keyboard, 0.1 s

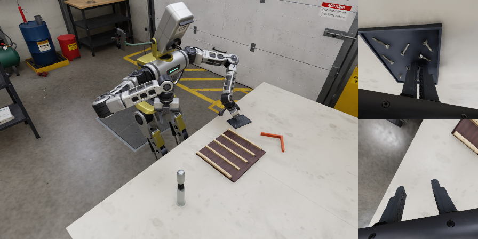R -58 703 852, 0 100 0, 100 0 -1, 44. L 407 993 1225, 50 86 8, -17 0 99, 6. Base. Camera 1011, 0 63 77, 100 0 0

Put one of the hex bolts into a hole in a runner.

L> r3 x6
